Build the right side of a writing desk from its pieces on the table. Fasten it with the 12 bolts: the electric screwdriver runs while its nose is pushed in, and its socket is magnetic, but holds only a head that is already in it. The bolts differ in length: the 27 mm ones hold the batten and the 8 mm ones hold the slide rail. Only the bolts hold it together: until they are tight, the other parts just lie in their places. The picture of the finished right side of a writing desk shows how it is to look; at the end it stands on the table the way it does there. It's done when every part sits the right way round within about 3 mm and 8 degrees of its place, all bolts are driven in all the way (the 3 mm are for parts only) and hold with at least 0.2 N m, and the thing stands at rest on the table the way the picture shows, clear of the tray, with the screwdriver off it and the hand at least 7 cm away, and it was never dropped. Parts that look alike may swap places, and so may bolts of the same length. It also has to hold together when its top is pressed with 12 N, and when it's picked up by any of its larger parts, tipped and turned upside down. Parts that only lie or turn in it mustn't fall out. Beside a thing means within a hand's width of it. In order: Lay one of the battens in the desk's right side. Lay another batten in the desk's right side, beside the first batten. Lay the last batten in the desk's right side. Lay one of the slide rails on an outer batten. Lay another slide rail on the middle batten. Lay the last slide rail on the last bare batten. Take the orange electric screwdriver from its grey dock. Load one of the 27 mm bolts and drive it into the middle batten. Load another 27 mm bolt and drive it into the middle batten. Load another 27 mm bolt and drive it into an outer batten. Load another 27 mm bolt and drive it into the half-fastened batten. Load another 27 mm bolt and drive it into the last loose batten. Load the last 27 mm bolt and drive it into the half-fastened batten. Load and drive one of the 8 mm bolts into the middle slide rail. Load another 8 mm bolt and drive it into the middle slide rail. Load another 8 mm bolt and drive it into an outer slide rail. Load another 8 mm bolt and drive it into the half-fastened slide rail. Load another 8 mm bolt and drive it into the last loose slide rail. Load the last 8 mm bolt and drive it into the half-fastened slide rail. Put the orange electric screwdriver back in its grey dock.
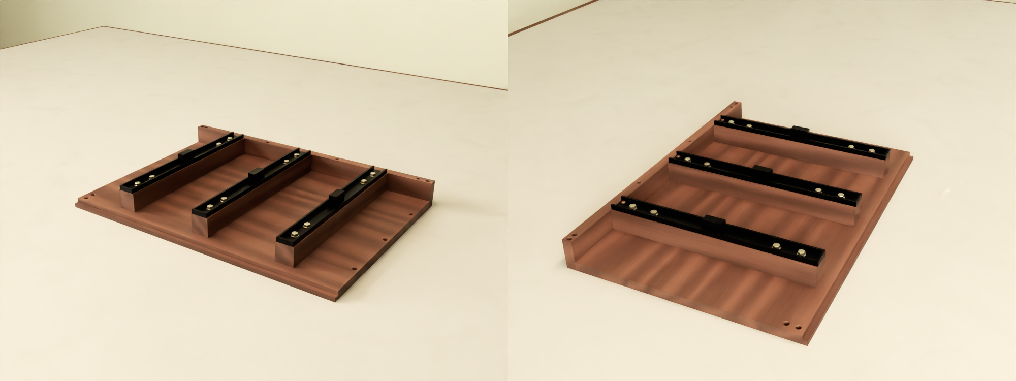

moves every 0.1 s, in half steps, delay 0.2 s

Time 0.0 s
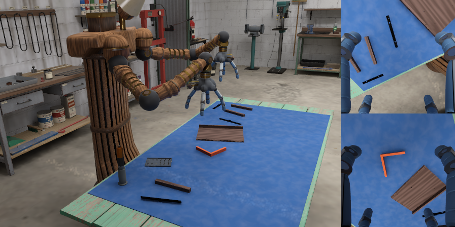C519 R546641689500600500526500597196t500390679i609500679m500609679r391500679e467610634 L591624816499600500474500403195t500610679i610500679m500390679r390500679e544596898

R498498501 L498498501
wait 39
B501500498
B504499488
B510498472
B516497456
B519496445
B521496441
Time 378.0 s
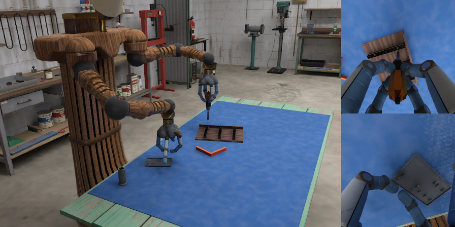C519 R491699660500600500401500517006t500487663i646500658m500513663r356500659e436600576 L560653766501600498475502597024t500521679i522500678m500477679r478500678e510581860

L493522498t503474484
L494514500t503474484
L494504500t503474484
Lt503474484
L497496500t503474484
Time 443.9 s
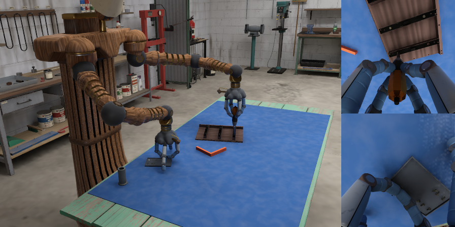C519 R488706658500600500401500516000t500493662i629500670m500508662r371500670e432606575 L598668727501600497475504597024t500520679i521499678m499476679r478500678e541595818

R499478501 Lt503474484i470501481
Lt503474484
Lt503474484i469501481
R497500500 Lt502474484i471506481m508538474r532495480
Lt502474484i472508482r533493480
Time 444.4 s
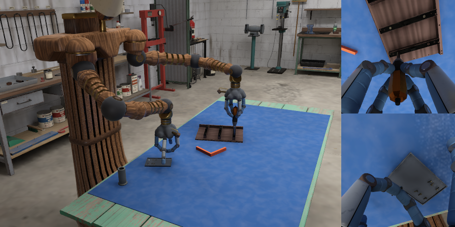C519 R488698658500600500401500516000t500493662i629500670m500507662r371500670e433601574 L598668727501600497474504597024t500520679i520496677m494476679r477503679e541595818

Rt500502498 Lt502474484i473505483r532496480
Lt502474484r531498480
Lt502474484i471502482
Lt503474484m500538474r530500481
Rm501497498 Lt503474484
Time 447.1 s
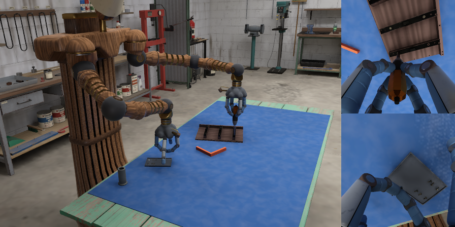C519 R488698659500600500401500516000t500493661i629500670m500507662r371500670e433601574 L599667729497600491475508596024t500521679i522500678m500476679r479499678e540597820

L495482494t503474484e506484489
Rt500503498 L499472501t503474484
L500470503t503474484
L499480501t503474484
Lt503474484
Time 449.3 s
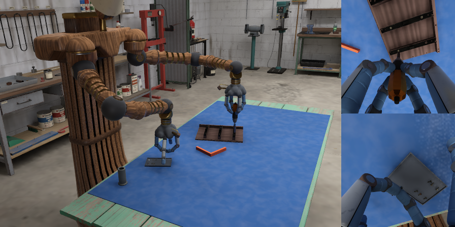C519 R488698658500600500401500516000t500493662i629500670m500508662r371500670e433600574 L598662727501600497475503597025t500521679i522500678m500476679r479500678e541592818

Lt503474484
Lt503474484
R497498500 Lt503474484
R499486499 Lt503474484
R500470497500502500500 Lt503474484
R503452494504518499500 Lt503474484
R502442493509540498500 Lt503474484
R500456492513558499500 Lt503474484r530500481
R500480492516572499500 Lt503474484
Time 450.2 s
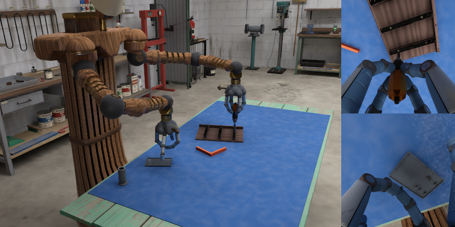C519 R489690658501600502404500526000t500493662i629500670m500508662r371500670e431598573 L598662727501600497475503597025t500521679i522500678m500476679r479500678e541592818

R502494493518578502500t500503497 Lt503474484
R503496494520578504500e451548491 Lt503474484
R503498494520576506500 L497482500t503474484
R505498493520576506500m500498499 L493466498500502500500t503474484e506482495
R503496492519576509500 L478448491496510501500t503474484
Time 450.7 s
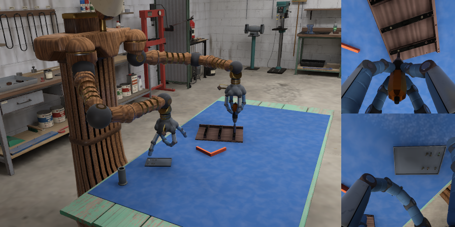C519 R491685656506599516444490582000t500493662i629500670m500508662r371500670e417607569 L598662727501600497475503597025t500521679i522500678m500476679r479500678e541592818

R499496493522574512500 L460440480490522507500t503474484i469501480
R500498494524574514500e453548508 L439450466481538512500t503474484m500538474
R500498494523572517500 L420474457475550515500t503474484
R503496494525572521500 L414486454470556514500t503474484e490542507
R503496494526572522500 L414486451466556513500t503474484
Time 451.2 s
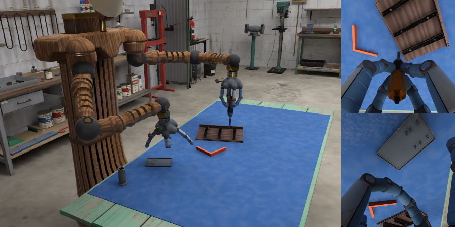C519 R492684655512595530515468594000t500493662i629500670m500508662r371500670e403621569 L588650721493599487496513599025t500521679i522500678m500477679r479500678e541589821

R502498493526570522500 L413488450463556510500t503474484
R502498493526570525500 L410490447460554507500t503474484e487566498
R503498494527568527500 L410490450460552504500t503474484
R503498494527566529500e471540521 L410490452457550501500t503474484
R503496494528566531500 L410488450453548500500t503474484
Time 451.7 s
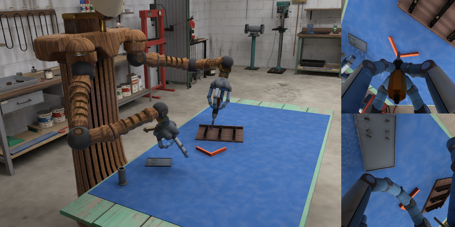C519 R494684654516588544577461551000t500493662i629500670m500508662r371500670e392635574 L563647707472589464543545578024t500521679i522500678m500477679r479500678e537604823

R502496493530564532500 L410488450452546498500t503474484
R502498493530562535500m500498500e478532523 L414492451453542497500t503474484e471584480
R503498494530558535500 L420496451455536495500t503474484
R503498494523546528500 L425504457462528494500t503474484m499538474e470570479
R500498497515530519500 L428512460472520496500t503474484
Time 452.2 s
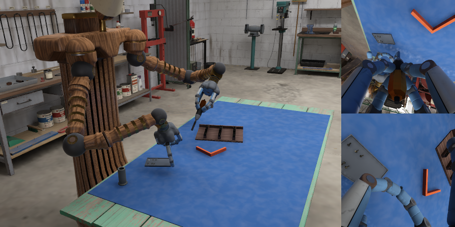C519 R495683652521580556598485485000t500493662i629500670m500507662r371500670e383645580 L539644693455570445570566528024t500521679i522500678m500477679r479500678e529626821

R499498499508514509500 L438522465483512499500t503474484
L448528467492506500500t503474484e482538481
L459526476t503474484
L469518485499500501500t503474484
L483508494t503474484
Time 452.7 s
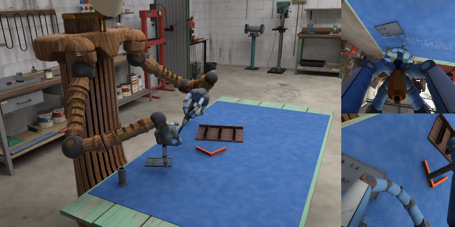C519 R496683651522576560594500465000t500493662i629500670m500507662r371500670e381649583 L523649683449561440574567505024t500521679i522500678m500477679r479500678e522641816

Lt503474484r529501481
L499498501t503474484
R499498501500502500500 Lt503474484
Lt503474484
Lt503474484
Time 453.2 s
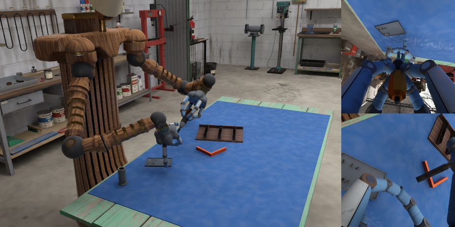C519 R496683651523576560594500465000t500493662i629500670m500507662r371500670e381649583 L519652680448560439574568505024t500521679i522500678m500477679r478500678e520644815

Lt503474484
Lt503474484
Lt503474484
Lt503474484
Lt503474484
Lt503474484
Lt503474484
Lt503474484
Lt503474484
Lt503474484
Lt503474484
Rm500499500 Lt503474484
Lt503474484
Lt503474484r529500482
Lt503474484
Lt503474484
Lt503474484
Lt503474484
Lt503474484
Lt503474484
R499498501 Lt503474484
R501492507 Lt503474484
R504486513 Lt503474484
R506482516 Lt503474484
R508480517 Lt503474484
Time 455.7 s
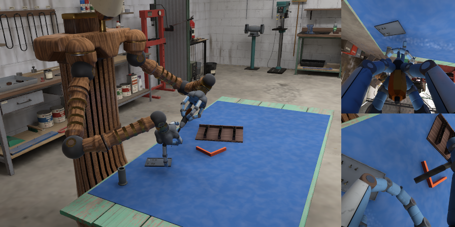C519 R496682652523576560594500465000t500493662i629500670m500507662r371500670e381649583 L519652680448560439574568505024t500521679i522500678m500477679r478500678e520644815

R509484516 Lt503474484
R508488512 Lt503474484
Lt503474484
R499496501 Lt503474484
Lt503474484
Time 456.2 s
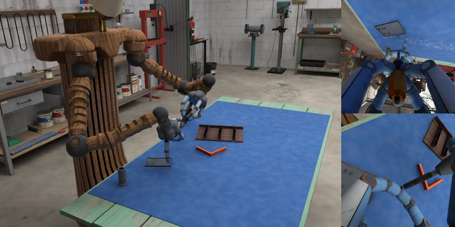C519 R499678656523577560594500465000t500493662i629500670m500507662r371500670e386648583 L519652680448560439574568505024t500521679i522500678m500477679r478500678e520644815

Lt503474484
Lt503474484
Lt503474484
Lt503474484
R500496500 Lt503474484
R501492501 Lt503474484
R501492504 Lt503474484
R500494506 Lt503474484
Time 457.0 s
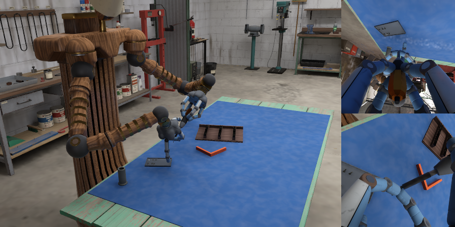C519 R499677656523576560594500465000t500493662i629500670m500507662r371500670e386648583 L519652680448560439574568505024t500521679i522500678m500477679r478500678e520644815

R501494504 L499498501497504497500t503474484
L499500501493508493500t503474484
Rt500505496m501498499 L497500500484518482500t503474484e502500496
Ri497500502r503500502 L496498498476530471500t503474484
Rt500505495i495500503m502497498r505500503 L496498498472536466500t503474484
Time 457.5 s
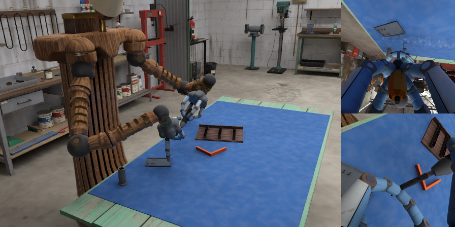C519 R500676657523577560594500465000t500493662i629500670m499507662r371500670e388648582 L519652680448560439577564498024t500521679i522500678m500477679r478500678e520644814

Rt500506495i494500504m501496497r507500504 L496500498469538463500t503474484
Ri493500504r507500503 L497500497468540462500t503474484i468500480
R498496504t500504496i497500502m501499499r502500501 L496500498470538462500t503474484e503500489
Ri502500499m501498499r497500498 L497500500491512487500t503474484
Rt500505496r496500498 L497498500513482518500t503474484
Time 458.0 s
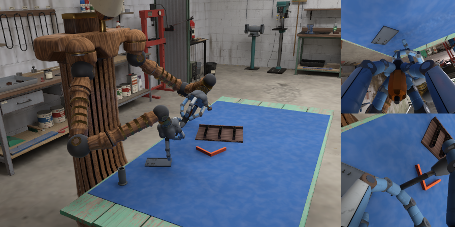C519 R500676657523577560594500465000t500493662i621500674m500507662r380500675e388648582 L519652680447561441584530455024t500521679i522500678m500477679r478500678e519646812

Rt500504497i504500497r496500498 L494500500528466534500t503474484
Rt500505496i503500498r497500499 L496500501531460537500t503474484e505492506
Ri501500500m501497498r499500500 L497500500513482518500t503474484
R499496501t500506495i497500502m501496497r503500502 L496500498489512488500t503474484
Ri494500503m501495497r505500502 L496498498474532469500t503474484m500538474
